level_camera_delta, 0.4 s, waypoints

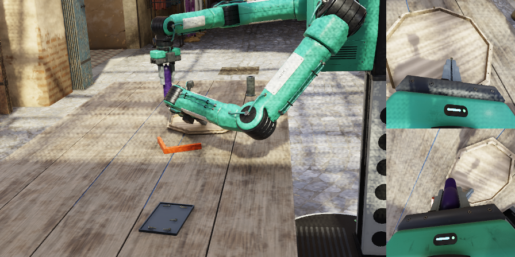R -120 399 1848, 0 100 0, 81 0 58, 33. L 12 563 1816, 45 65 61, 80 0 -59, 2. Base. Camera 589, -2 31 95, 100 5 0

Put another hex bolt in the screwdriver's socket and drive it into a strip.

R500505501500500500490 L500507499500500500498 B500500500
